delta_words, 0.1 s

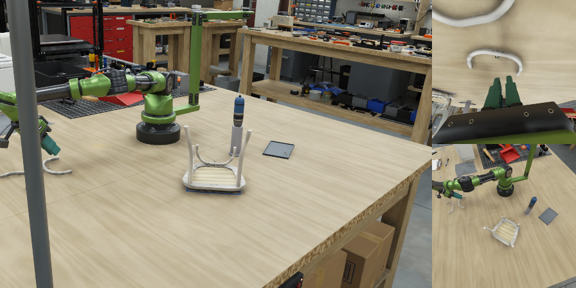R -483 543 1270, 43 81 39, -81 17 55, 13. Camera 596, 2 36 93, 100 -6 0

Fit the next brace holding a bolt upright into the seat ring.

R left 4 up 9 away 13 tipnear 6 ccw 14 tipright 4 open 40
